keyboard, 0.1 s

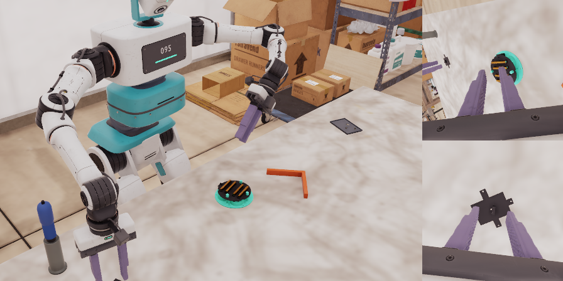R -231 851 771, 0 100 0, -86 0 -51, 51. L 107 752 1286, -46 71 -54, 46 71 54, 24. Base. Camera 911, 1 51 86, 100 -1 0

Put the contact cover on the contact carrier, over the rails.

R> a1 f3 x6
